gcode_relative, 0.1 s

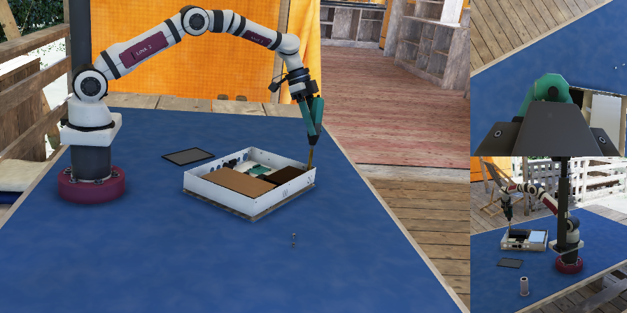R 599 93 175, 37 -28 -88, -59 -81 1, 34. Camera 283 -1167 557, 7 93 -35, 100 -5 8

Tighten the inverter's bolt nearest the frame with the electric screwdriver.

G91 G1 X-4.5 Y-2.8 Z5.0 A0.1 B0.0 C0.6 S0.3
